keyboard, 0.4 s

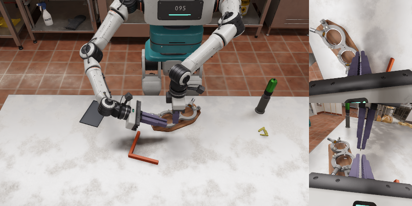R 44 901 694, 91 41 0, -1 0 -100, 8. L 94 880 697, 0 100 0, 3 0 -100, 6. Base. Camera 984, 0 74 67, 100 0 0

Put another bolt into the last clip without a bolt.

R> a76 r17 w35 L> a45 f18 w29 i1 q6 l1
